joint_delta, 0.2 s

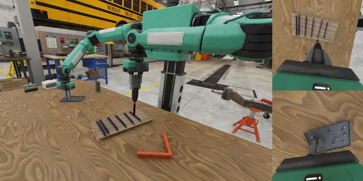R joints 73 63 -114 76 -89 50 153, 543 -543 775, 0 1 -100, -66 75 0, 8. L joints 75 29 -88 116 -105 91 -20, 461 58 983, 1 0 -100, -96 29 -1, 30. Torso joints 728. Base. Camera 887 406 1155, -74 -59 -33, -64 77 4

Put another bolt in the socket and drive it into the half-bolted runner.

R497498500495502497499492 L501499501499502501500490 B500500500
